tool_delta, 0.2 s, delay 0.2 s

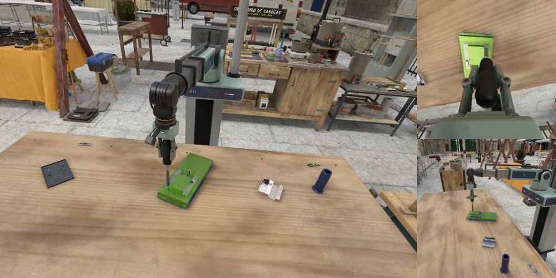R -112 485 587, -1 100 1, -96 -1 29, 32. Base. Camera 686, 4 57 82, 100 -8 0

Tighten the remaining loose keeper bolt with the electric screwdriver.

R500500507500500500490
